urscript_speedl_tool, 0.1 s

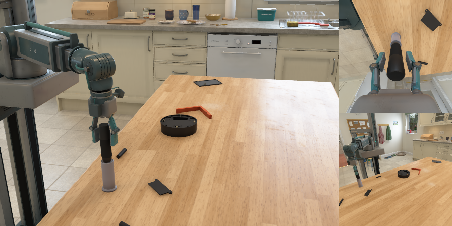R -204 501 1099, 0 100 0, 91 0 -41, 52. Base. Camera 674, -1 36 93, 100 2 0

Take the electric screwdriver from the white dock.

speedl(in_tool([0.000, 0.001, 0.007, 0.00, 0.00, 0.00]), a=5)
rq_move(117)
set_base([0.000, 0.000, 0.00])
